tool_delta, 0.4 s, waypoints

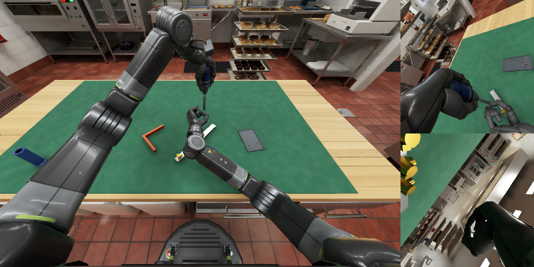R 23 417 490, 64 2 76, -76 0 64, 0, tips 18 42 105, 19 53 107, 7 44 66, -10 42 59, -22 41 54. L 16 275 486, -2 100 3, -71 1 -71, 24, tips 20 -26 124, 24 -67 125, 7 -64 124, -10 -43 56, -22 -42 50. Base. Head 0 46. Camera 589, 0 76 65, 100 0 0

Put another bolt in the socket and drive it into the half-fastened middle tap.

R500500500t500502499i500498499m500500500r500500500l501500500 L500500499500500500485t499466487i497517495m499515493r500501500l500500500 B500500500
